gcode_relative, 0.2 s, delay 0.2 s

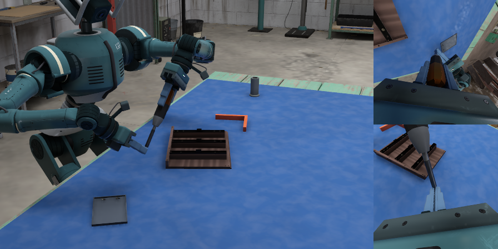R 487 -210 110, 33 68 -65, 94 -26 20, 1. L 489 -105 228, -1 -62 -78, 23 -76 60, 32. Base. Camera 1478 -1224 747, -58 73 -37, 78 62 -1

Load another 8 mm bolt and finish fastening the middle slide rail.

T1 G91 G1 X0.0 Y0.0 Z0.0 A0.0 B0.0 C0.0 S0.0
T2 G91 G1 X0.2 Y-0.1 Z0.4 A0.1 B0.2 C0.2 S0.1
